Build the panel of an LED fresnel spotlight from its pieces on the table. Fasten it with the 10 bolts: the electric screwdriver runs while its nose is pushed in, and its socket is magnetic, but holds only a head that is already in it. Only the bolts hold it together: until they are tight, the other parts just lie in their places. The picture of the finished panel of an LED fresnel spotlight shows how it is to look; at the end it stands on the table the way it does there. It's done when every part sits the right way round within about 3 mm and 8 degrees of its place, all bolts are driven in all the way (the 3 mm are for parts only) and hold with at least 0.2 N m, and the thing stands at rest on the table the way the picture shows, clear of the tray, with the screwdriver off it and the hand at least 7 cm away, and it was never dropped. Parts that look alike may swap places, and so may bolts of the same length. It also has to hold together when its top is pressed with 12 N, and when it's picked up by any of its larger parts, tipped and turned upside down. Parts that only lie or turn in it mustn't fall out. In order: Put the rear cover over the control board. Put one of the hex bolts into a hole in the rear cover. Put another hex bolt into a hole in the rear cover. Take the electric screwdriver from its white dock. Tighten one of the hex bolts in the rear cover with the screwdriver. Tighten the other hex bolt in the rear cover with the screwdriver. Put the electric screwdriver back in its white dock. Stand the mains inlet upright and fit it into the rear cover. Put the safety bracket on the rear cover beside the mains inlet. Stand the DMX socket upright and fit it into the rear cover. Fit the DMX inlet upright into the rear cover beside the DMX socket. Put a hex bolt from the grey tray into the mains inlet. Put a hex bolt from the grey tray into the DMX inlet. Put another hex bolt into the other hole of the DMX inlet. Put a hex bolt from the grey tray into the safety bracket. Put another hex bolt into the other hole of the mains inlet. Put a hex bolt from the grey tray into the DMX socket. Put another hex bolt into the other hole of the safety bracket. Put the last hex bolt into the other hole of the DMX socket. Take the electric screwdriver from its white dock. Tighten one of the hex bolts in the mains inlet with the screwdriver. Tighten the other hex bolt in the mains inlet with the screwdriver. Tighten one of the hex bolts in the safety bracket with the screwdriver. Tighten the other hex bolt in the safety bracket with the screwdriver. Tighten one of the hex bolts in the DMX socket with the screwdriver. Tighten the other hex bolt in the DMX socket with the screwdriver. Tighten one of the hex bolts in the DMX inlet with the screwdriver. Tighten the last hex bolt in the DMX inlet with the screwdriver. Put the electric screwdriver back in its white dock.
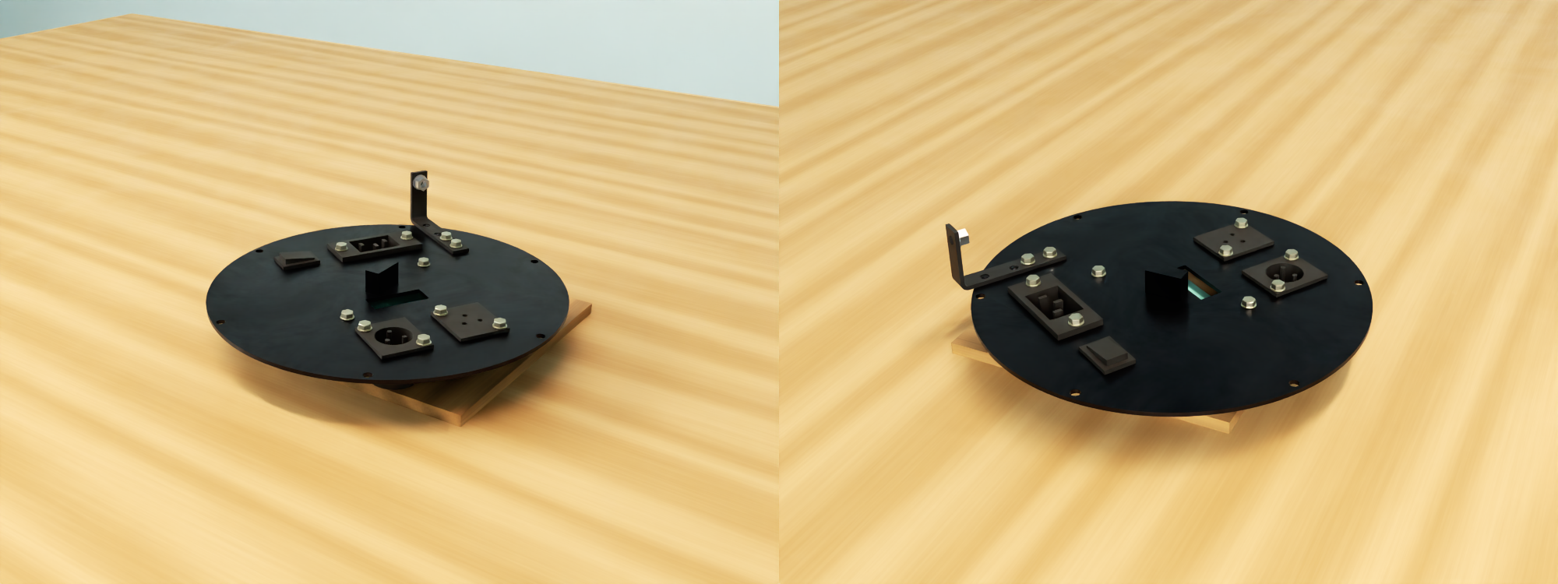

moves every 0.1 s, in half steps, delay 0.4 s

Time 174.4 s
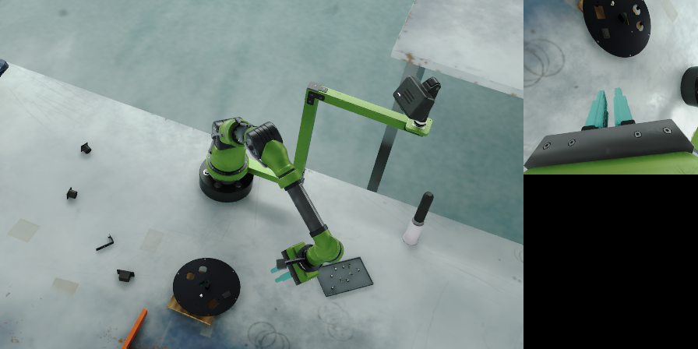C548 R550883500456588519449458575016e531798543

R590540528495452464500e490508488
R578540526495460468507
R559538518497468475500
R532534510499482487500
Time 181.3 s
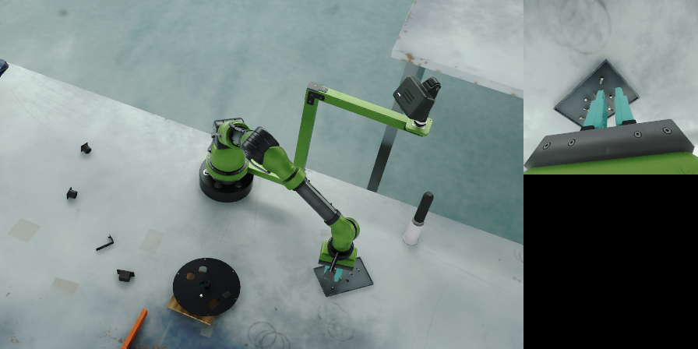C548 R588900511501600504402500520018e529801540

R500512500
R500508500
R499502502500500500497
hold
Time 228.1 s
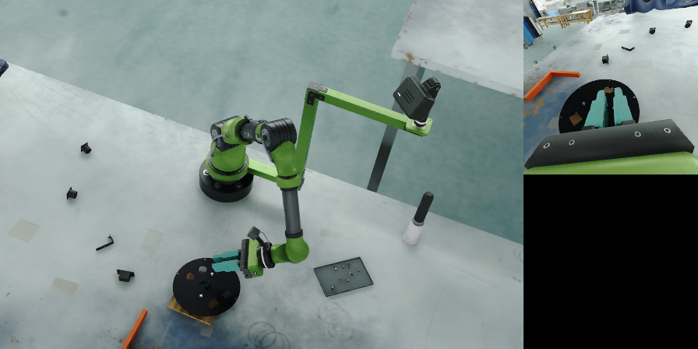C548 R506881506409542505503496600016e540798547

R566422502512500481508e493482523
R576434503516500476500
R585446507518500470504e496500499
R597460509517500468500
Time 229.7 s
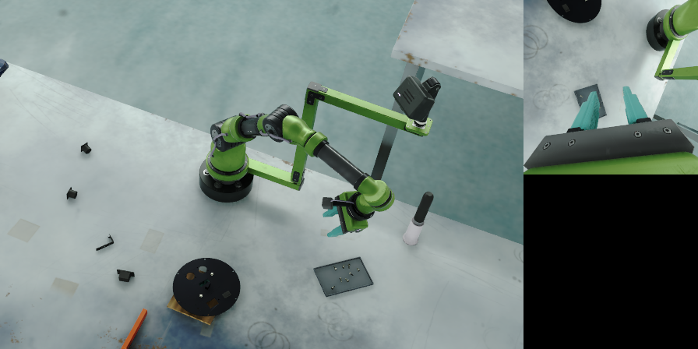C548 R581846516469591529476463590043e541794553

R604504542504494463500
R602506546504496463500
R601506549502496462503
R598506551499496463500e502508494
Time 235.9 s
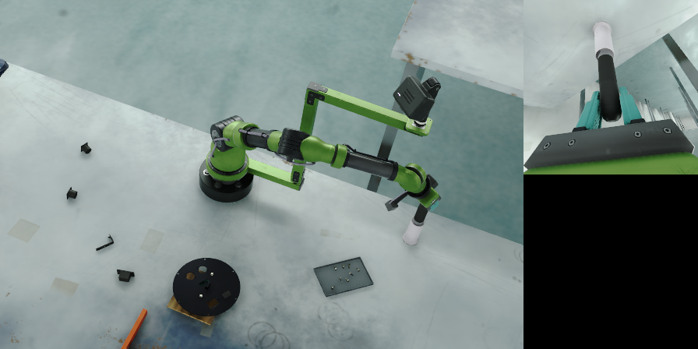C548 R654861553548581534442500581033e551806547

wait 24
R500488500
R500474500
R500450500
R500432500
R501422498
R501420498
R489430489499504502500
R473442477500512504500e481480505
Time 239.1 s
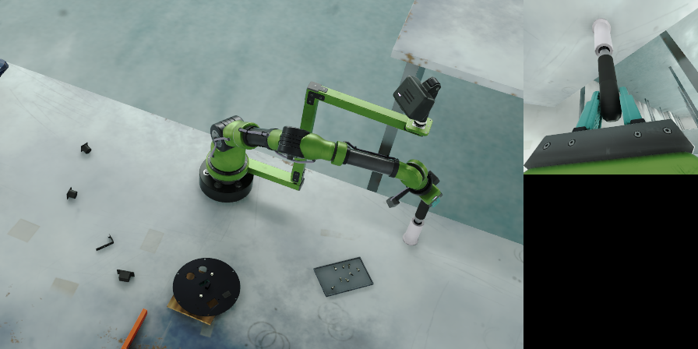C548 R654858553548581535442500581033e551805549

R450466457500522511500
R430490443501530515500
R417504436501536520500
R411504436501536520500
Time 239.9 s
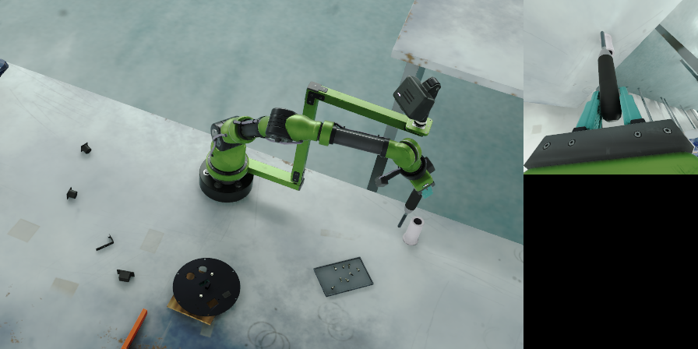C548 R640837541545586524461494592033e541794553

R406504449499540515500
R405506451496540511500
R402506454496540511500
R401506458496540511500
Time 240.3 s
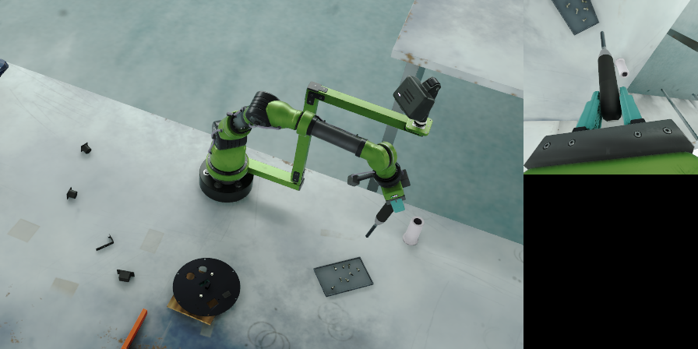C548 R623838530540591514485492599033e528786557

R400504464495540509500
R400504466495542507500
R399504468493544506500
R397504471493542506500
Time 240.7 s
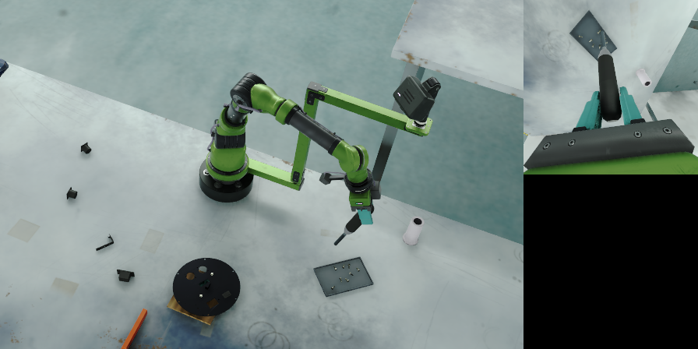C548 R602839519535594501515494599033e519780566

R394502474492542503500
R393502476493544502500
R395502479491544501500
R397502484489544500500
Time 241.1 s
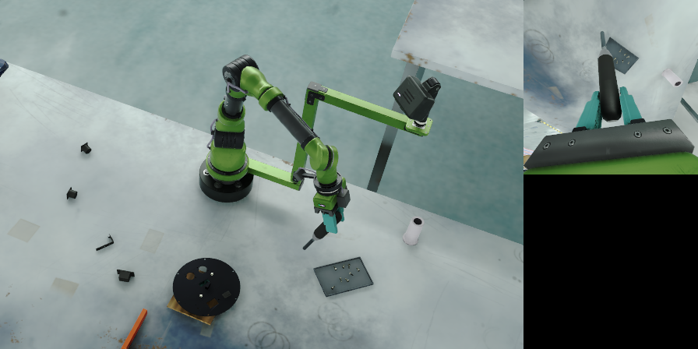C548 R578841510526595486549500587033e514775578

R395502488487544499500
R394502491488544498500
R393502495487544495500
R392502497487546495500
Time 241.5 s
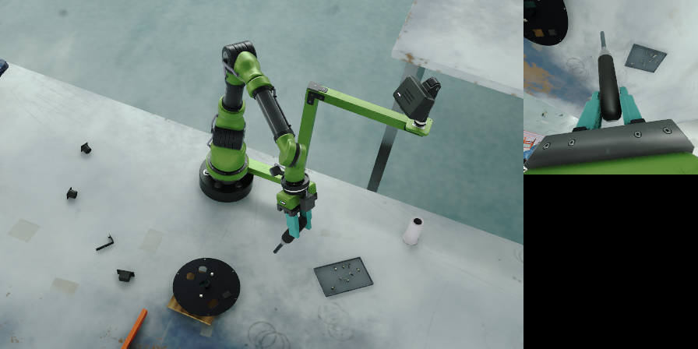C548 R555841505519594472574505567033e513773590

R393502500485546494500
R394502502482546491500
R401502507481544488500
R412504507483540489500
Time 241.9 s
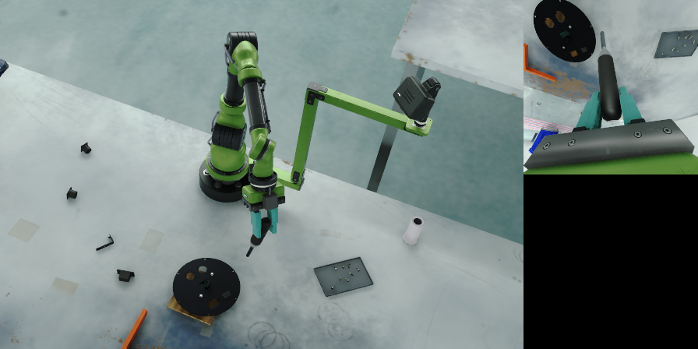C548 R532842503510590459592507538033e514773601

R436516505488528493500
R464532503494514498500
R487538501
R497534501
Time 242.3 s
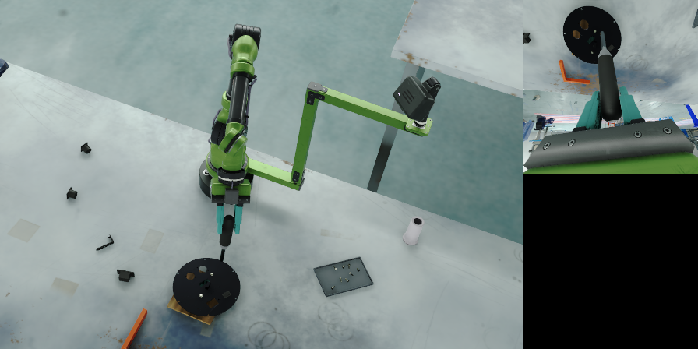C548 R510843503500584446600503504033e517774609

R502520501
hold
hold
R500498500
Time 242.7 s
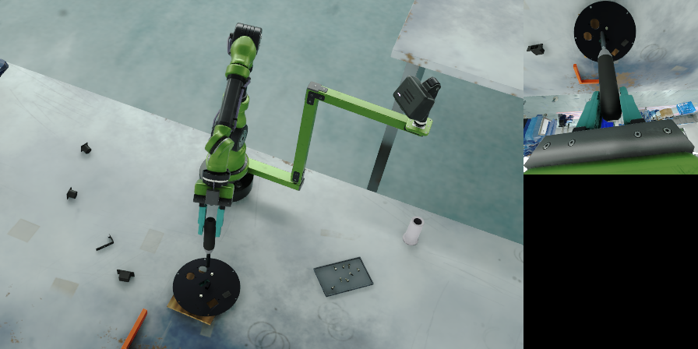C548 R500849504495581441600500491033e517774609

hold
hold
hold
hold
hold
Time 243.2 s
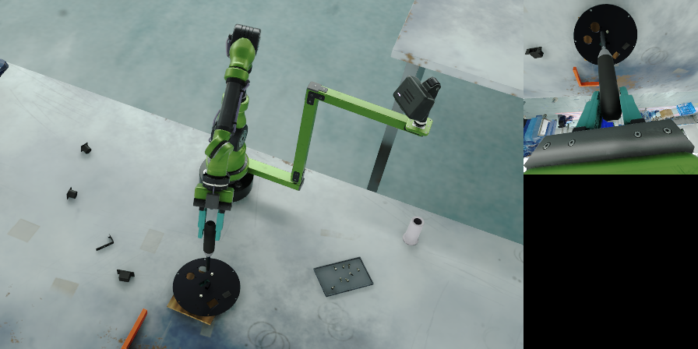C548 R501852504495581441600500491033e517774607

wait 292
R501500498
R506500496
R510502495
R513504494
R513506494
R510504495
R505502498
hold
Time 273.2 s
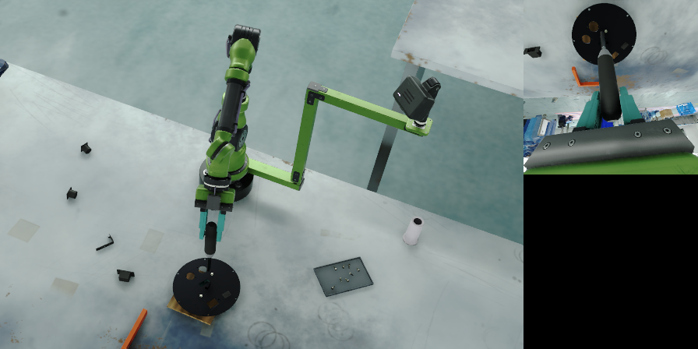C548 R502852503495581441600500491033e516773607

R500500500
hold
hold
hold
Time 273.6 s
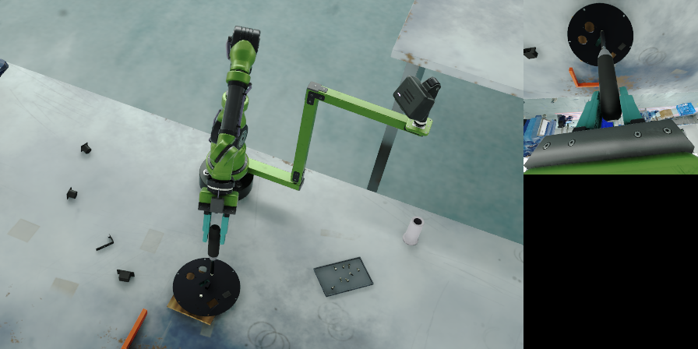C548 R504853502495581441600500491033e516773605

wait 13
R500500500
R500502500
R500504500
R502504501
hold
R499502502
R500502500
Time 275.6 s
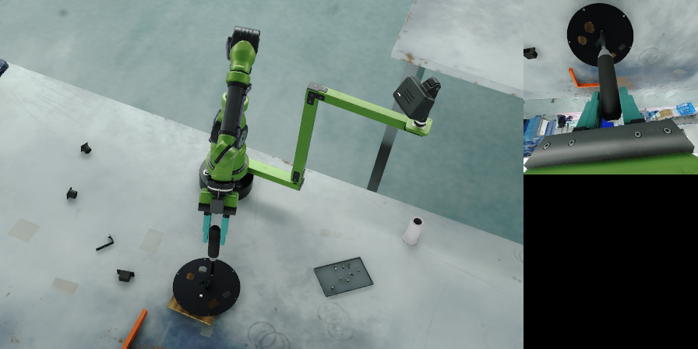C548 R504854502495581441600500491033e516773605

hold
R501504498
hold
R500504500
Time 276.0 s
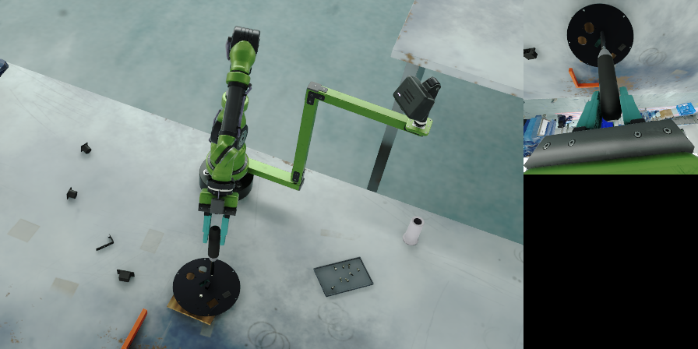C548 R504854502495581441600500491033e516773605

R501508503
R501512503
R501514503
R501514503
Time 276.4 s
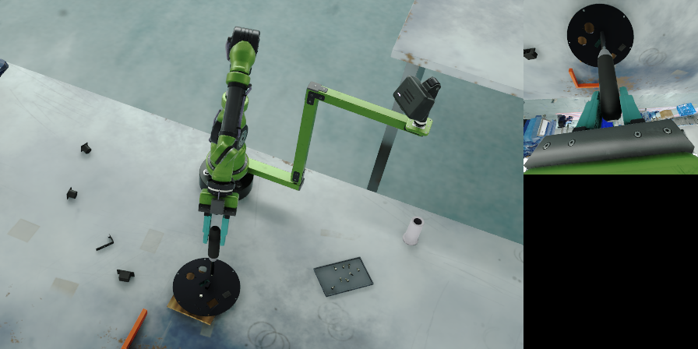C548 R504854502494581442600500491033e516773605

R501514503
hold
R500514500
R500516500
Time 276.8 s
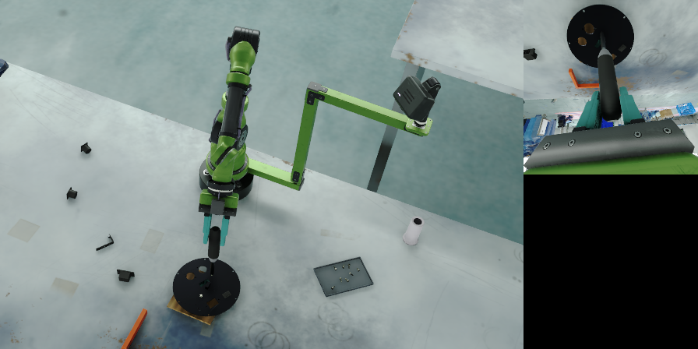C548 R504855502494581441600500491033e516773605

hold
hold
hold
hold
hold
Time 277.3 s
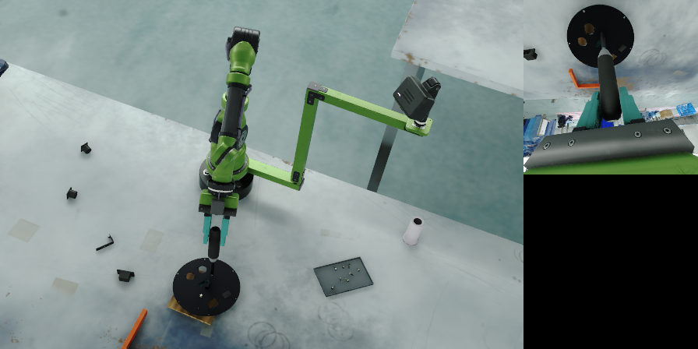C548 R504855502494581441600501491033e516773604

hold
Re486498492
hold
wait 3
R501518503
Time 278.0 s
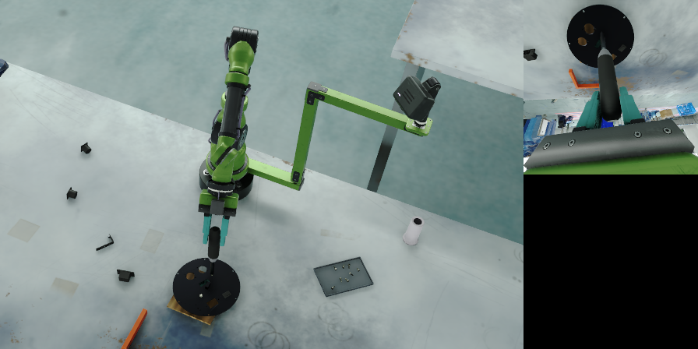C548 R504855502494581441600500491033e515773605

hold
hold
hold
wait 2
R501520503
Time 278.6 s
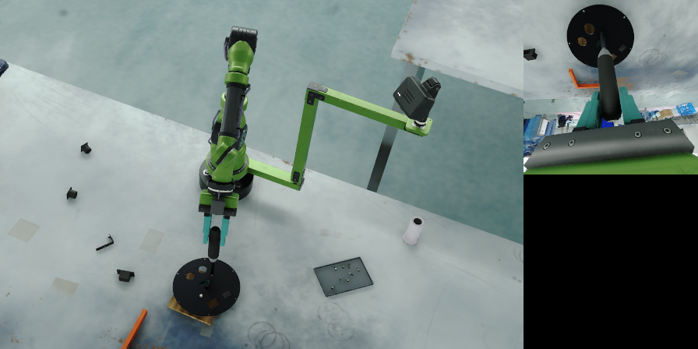C548 R504855502494581441600500491033e515773605

hold
hold
R500522500
hold
hold
R501524503
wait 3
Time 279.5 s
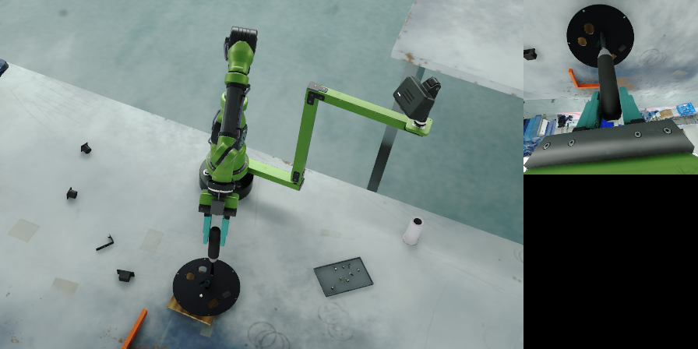C548 R504855502494581441600500491033e515773605

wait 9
R501518503
R501510503
R500504500
R501500498
R501498498
R500498500
R500496500
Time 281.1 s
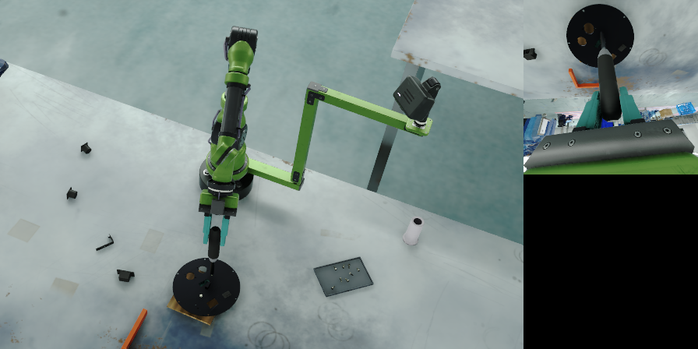C548 R504855502494580441600500491033e515773605

R500494500
hold
hold
R500496500
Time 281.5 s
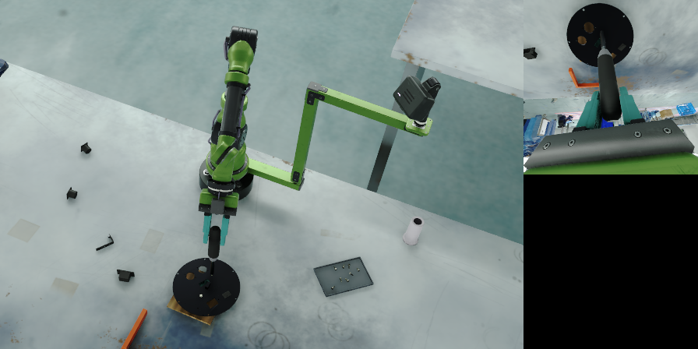C548 R504854502494581441600500491033e515773605

hold
hold
hold
hold
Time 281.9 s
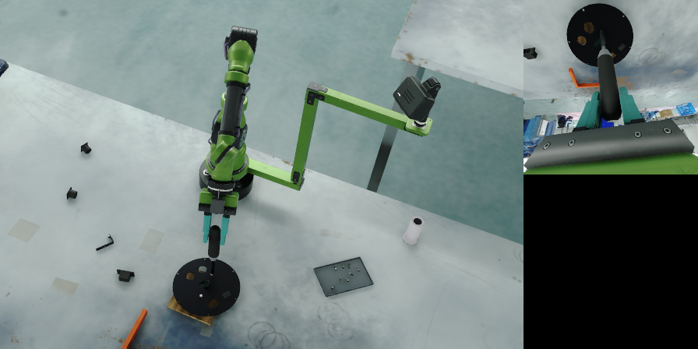C548 R504854502495581441600500491033e515773605

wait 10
R499498504498500499500
hold
hold
hold
hold
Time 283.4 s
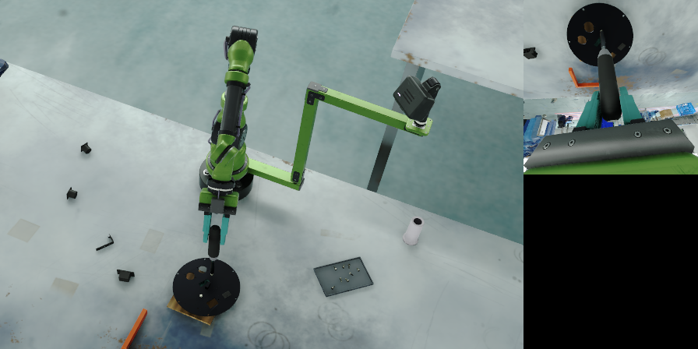C548 R504853502495581441600500491033e515773605

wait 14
R500500500
R500502500
R500504500
R502506501
hold
hold
hold
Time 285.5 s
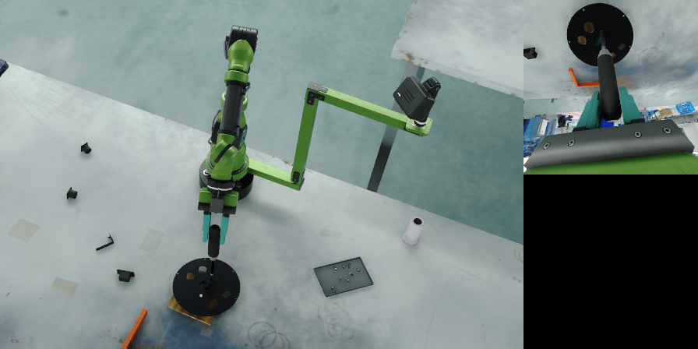C548 R504854502495580441600500491033e515773606

R500504500
hold
hold
R500506500
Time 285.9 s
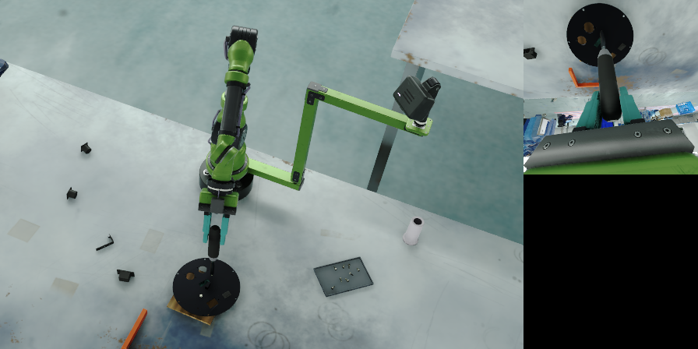C548 R504854502495580440600500491033e515773606

R502508501
R501510503
R500514504
R501514503
R501514503
R499516502
hold
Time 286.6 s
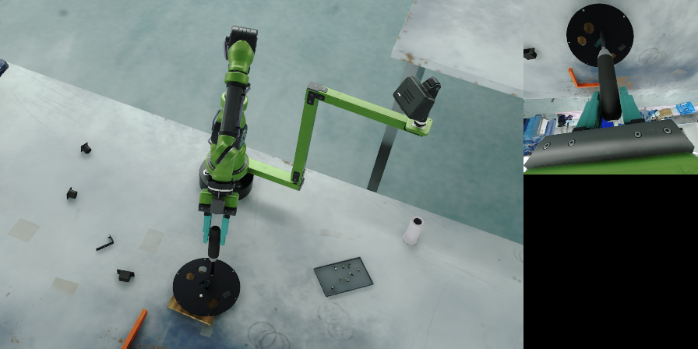C548 R504855502495580440600500491033e515773605

hold
R501518503
hold
hold
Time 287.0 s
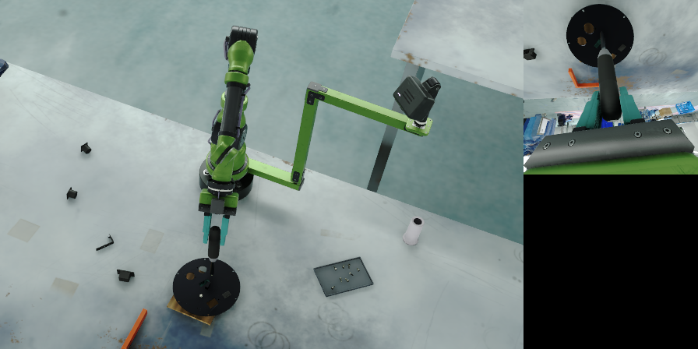C548 R504855503495580440600500491033e515773605

hold
hold
hold
hold
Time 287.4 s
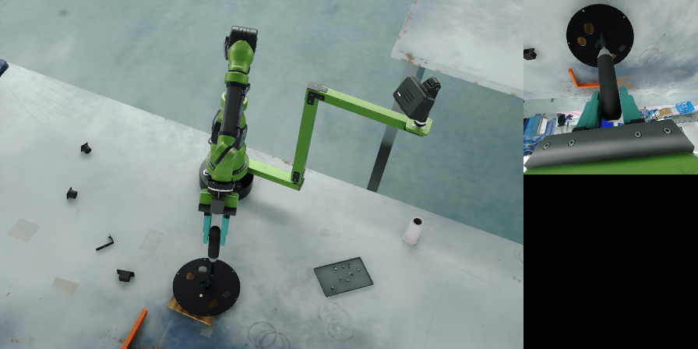C548 R504855503495580440600500491033e515773605

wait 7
R499520502
hold
hold
hold
R501522503
hold
hold
R499522502
R499524502
hold
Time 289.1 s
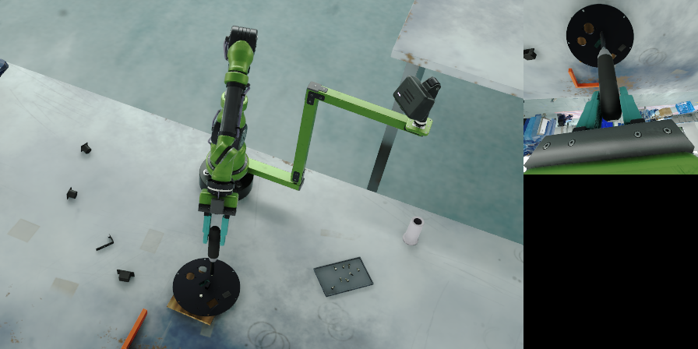C548 R504855502495580440600500491033e515773605

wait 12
R499520502
R499512502
R499506502
R500502500
R501498498
R501496498
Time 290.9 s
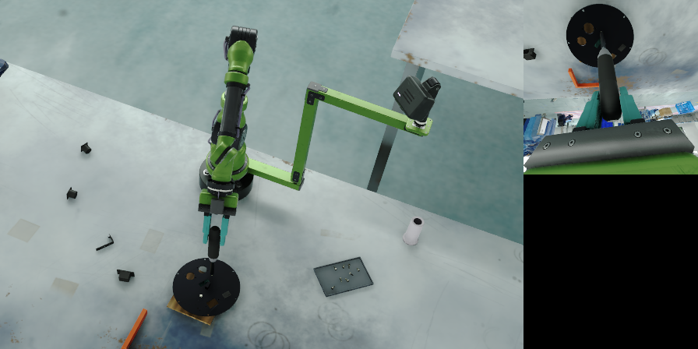C548 R504855502495580440600500491033e515773605

R500496500
R500494500
hold
hold
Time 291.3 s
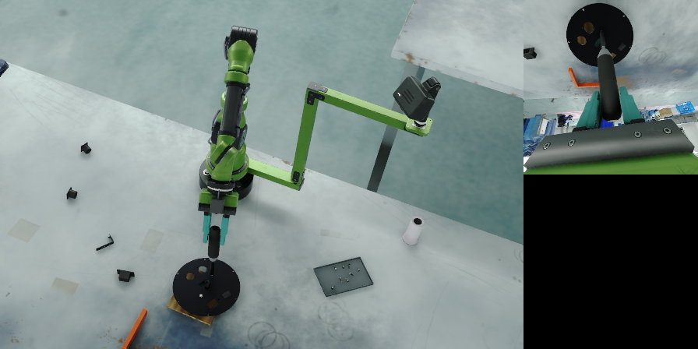C548 R504854502495580440600500491033e515773605

R500496500
hold
hold
hold
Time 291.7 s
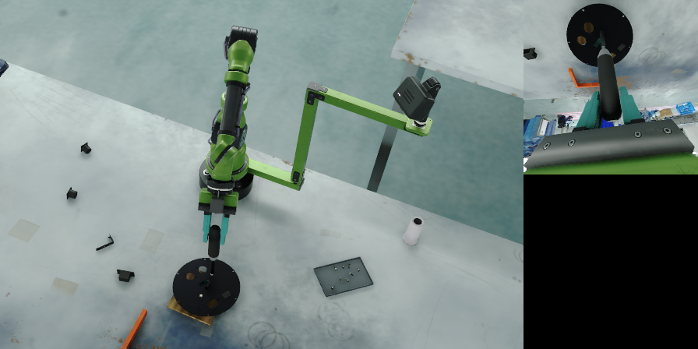C548 R504854502495581441600500491033e515773606

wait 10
R498498499501500498500
R496498499501500496500
R496498499
hold
hold
hold
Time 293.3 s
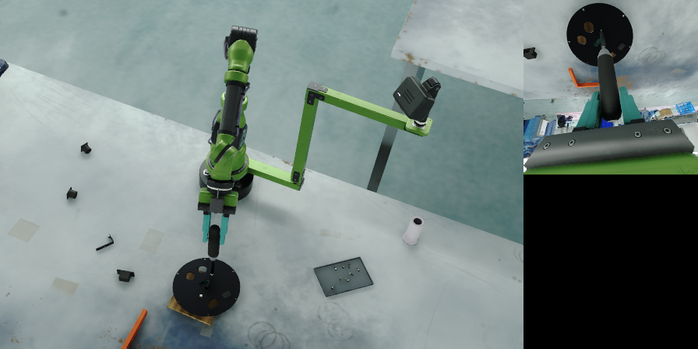C548 R504853502495581441600499491033e515773606

R500500500502500501500
hold
hold
hold
hold
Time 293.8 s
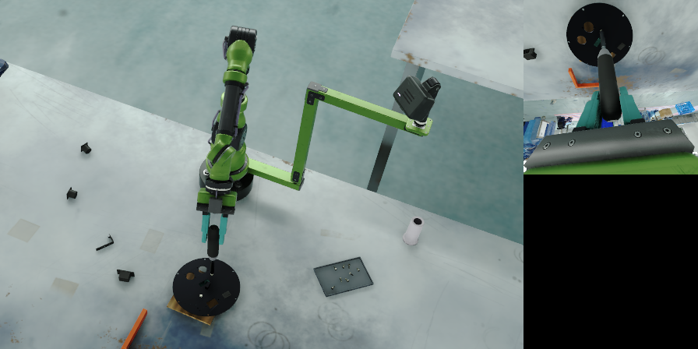C548 R503853502496581441600498491033e514773605

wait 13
R500502500
R500504500
R500504500
R499504502
hold
R500504500
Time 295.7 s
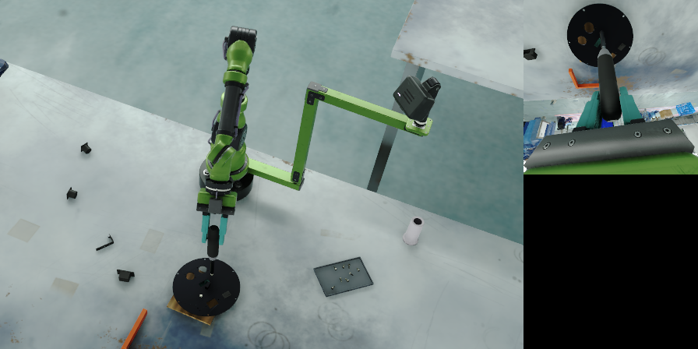C548 R503854502496581442600498491033e514773605

R501504498
R501504498
hold
R502506501
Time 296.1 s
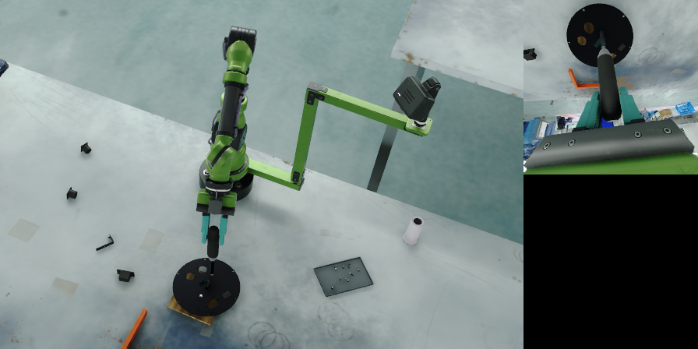C548 R503854502496581442600498491033e514773605

R502510501
R501512503
R500514504
R500514506
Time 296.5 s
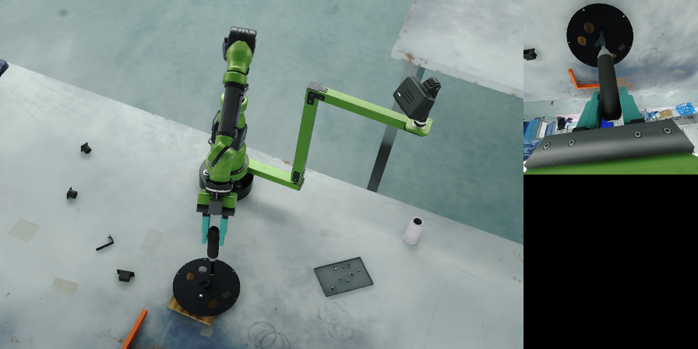C548 R503854502496581442600498491033e514773604

R498516506
hold
hold
R498516506
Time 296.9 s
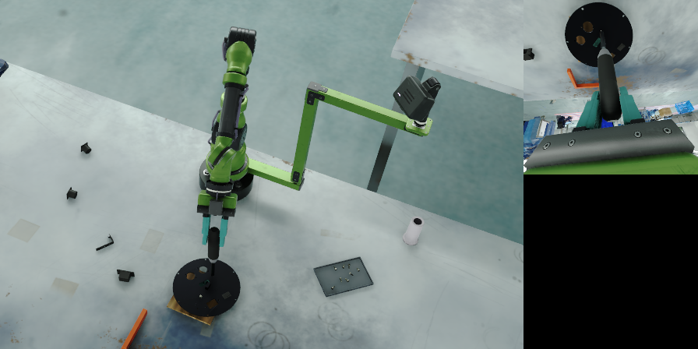C548 R504855501496580441600498491033e514773604

hold
hold
hold
hold
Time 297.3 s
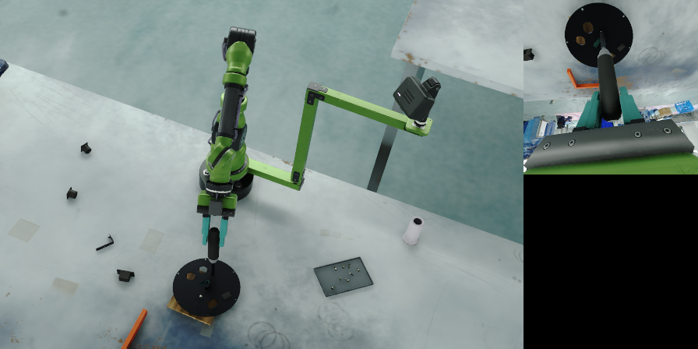C548 R503855501496580440600498491033e514773604

hold
hold
hold
hold
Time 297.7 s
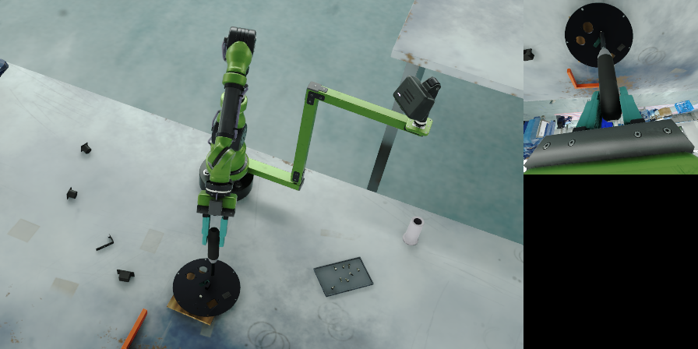C548 R503855501497580440600498491033e514773604

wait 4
R500518504
hold
hold
hold
R498520506
hold
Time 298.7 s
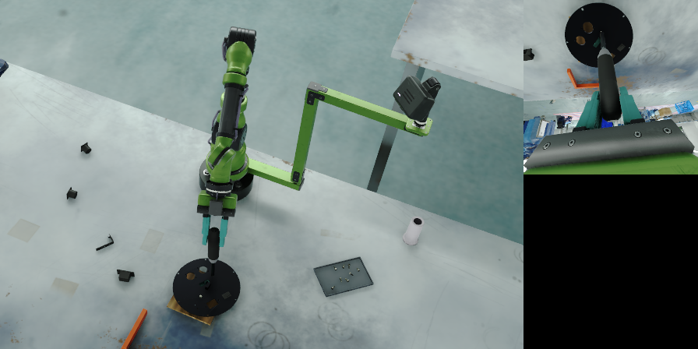C548 R504855501496580440600498491033e514773604

hold
hold
hold
R498522506
hold
